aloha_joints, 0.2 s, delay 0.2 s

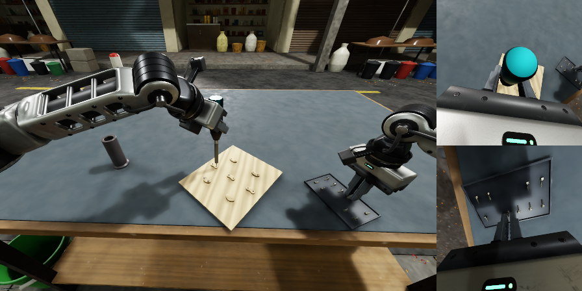R joints 65 68 -63 108 -98 96 -73, 410 -335 18, 0 0 -100, 94 35 0, 6. L joints 85 35 -73 114 -119 72 -136, 501 24 156, 58 -41 -71, -57 -82 0, 35. Torso joints 251. Base. Camera 127 4 378, 79 4 -61, 5 -100 0
[1.485, 0.612, -1.267, 1.983, -2.069, 1.248, -2.368, 0.32, 1.129, 1.184, -1.094, 1.880, -1.704, 1.682, -1.280, 0.06, 0.251, 0.000, 0.000, 0.000]

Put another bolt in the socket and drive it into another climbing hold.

[1.485, 0.610, -1.266, 1.981, -2.067, 1.249, -2.370, 0.00, 1.117, 1.184, -1.098, 1.876, -1.713, 1.667, -1.284, 0.07, 0.251, 0.000, 0.000, 0.000]
